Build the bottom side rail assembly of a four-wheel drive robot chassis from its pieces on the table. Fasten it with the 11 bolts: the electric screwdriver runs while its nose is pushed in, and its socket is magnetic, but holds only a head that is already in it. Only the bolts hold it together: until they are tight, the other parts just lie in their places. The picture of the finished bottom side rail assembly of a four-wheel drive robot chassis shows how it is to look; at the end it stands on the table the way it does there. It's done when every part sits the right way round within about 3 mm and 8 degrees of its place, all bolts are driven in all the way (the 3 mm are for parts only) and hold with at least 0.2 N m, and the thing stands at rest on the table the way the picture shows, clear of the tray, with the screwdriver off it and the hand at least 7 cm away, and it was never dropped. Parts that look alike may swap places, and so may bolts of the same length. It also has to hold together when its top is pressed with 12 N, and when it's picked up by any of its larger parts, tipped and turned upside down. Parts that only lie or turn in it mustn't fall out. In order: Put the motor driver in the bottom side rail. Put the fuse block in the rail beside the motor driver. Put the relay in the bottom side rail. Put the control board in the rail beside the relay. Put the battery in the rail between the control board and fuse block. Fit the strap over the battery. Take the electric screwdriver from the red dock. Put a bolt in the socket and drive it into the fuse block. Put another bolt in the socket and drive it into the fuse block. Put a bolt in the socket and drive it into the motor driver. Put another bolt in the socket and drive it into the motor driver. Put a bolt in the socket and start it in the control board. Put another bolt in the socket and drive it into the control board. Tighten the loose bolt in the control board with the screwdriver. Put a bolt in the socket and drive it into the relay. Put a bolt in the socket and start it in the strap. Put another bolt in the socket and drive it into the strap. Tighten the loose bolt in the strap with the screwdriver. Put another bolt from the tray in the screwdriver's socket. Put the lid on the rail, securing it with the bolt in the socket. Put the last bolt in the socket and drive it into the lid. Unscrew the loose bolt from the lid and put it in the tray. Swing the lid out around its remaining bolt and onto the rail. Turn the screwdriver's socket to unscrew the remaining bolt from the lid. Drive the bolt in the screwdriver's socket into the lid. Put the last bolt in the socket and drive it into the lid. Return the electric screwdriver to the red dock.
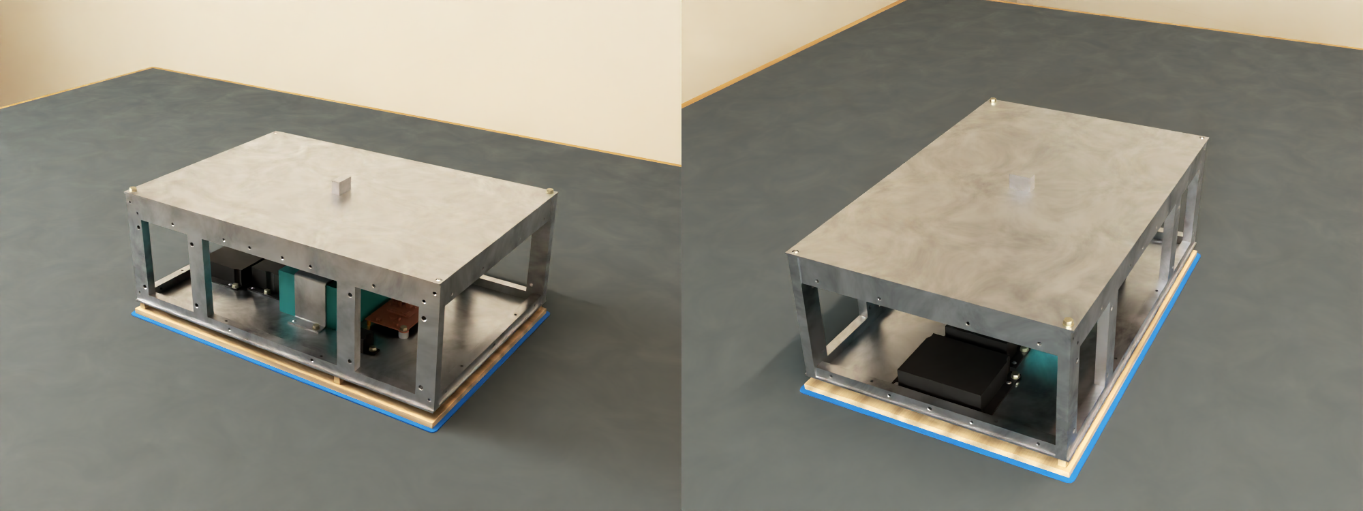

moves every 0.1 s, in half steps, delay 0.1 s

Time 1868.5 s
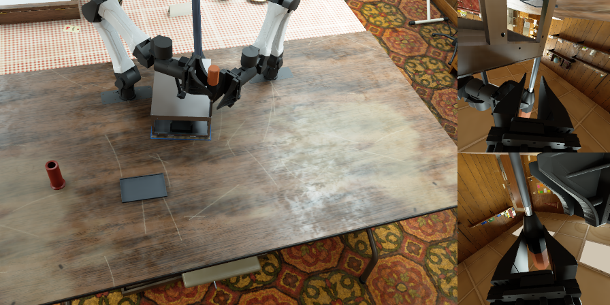C551 R510767527593500462538499593034 L515791533439496421579499439028

hold
hold
hold
hold
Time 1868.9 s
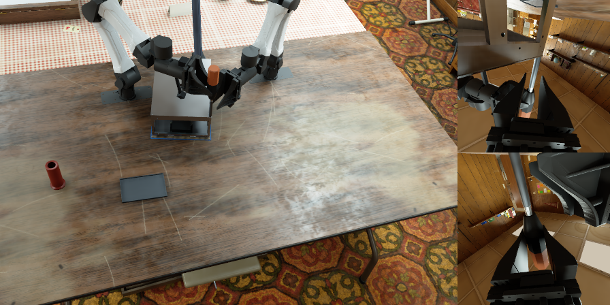C551 R510767527593500462538499593034 L515791533439496421579499439028

hold
hold
hold
hold
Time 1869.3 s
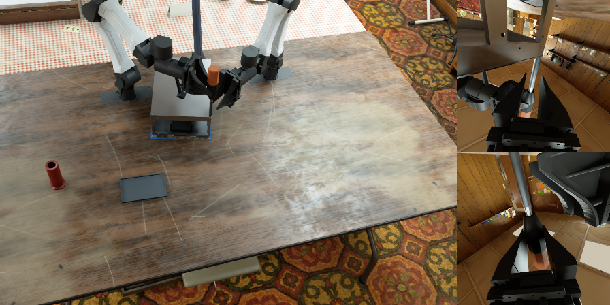C551 R510767527593500462538499593034 L515791533439496421579499439028

hold
hold
hold
hold
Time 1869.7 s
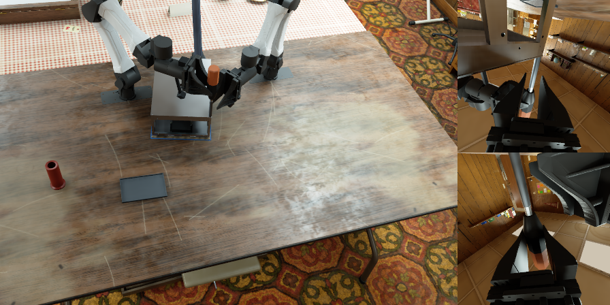C551 R510767527593500462538499593034 L515791533439496421579499439028

hold
hold
hold
hold
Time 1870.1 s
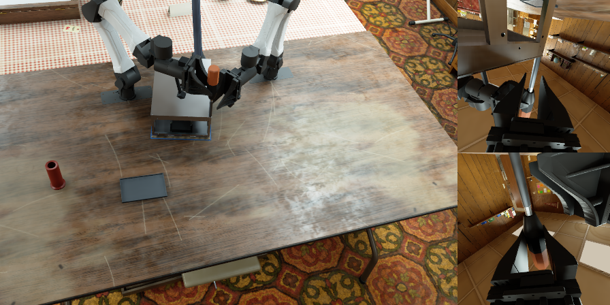C551 R510767527593500462538499593034 L515791533439496421579499439028

hold
hold
hold
hold
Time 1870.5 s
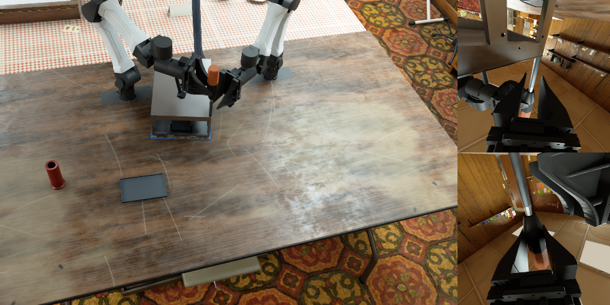C551 R510767527593500462538499593034 L515791533439496421579499439028

hold
hold
hold
hold
